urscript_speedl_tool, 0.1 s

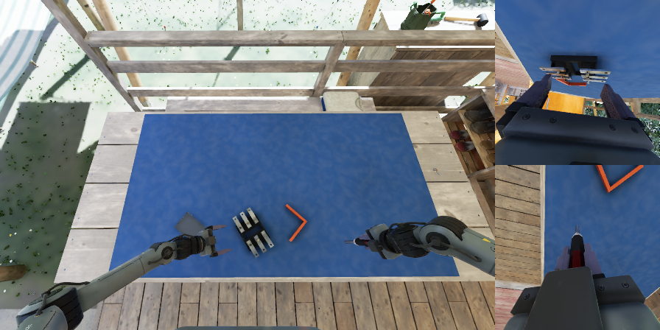R 438 772 9, 0 100 0, -39 0 92, 27. L -104 955 25, 71 67 19, -26 0 97, 94. Base. Head 0 68. Camera 1066, 0 93 37, 100 0 0

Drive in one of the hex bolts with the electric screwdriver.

speedl(in_tool([0.105, 0.086, 0.011, 0.00, -0.01, -1.49]), a=5) # right
rq_move(232) # right
speedl(in_tool([0.000, 0.000, 0.000, 0.00, 0.00, 0.00]), a=5) # left
rq_move(0) # left
set_base([0.000, 0.000, 0.00])
set_head([0.00, 0.00])
